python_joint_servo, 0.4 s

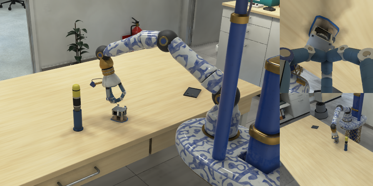R joints -15 53 17 63 -13 81 98, 541 213 82, -26 -12 -96, 40 -92 1, 0, tips 0 -8 132, 6 4 133, -6 4 132. Torso joints 455. Base. Camera -750 1092 884, 71 -56 -43, -61 -79 3
arm.servo_j([-0.262, 0.933, 0.305, 1.108, -0.234, 1.419, 1.713])
arm.gripper.move(0.000)
arm.move_thumb(0.000, -0.008, 0.132)
arm.move_index(0.006, 0.004, 0.133)
arm.move_middle(-0.006, 0.004, 0.132)
torso.move(0.455)
base.move(0.000, 0.000, 0.000)

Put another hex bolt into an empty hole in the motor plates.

arm.servo_j([-0.260, 0.945, 0.305, 1.113, -0.232, 1.403, 1.709])
arm.move_thumb(0.000, 0.001, 0.125)
arm.move_index(-0.005, -0.003, 0.124)
arm.move_middle(0.005, -0.003, 0.123)
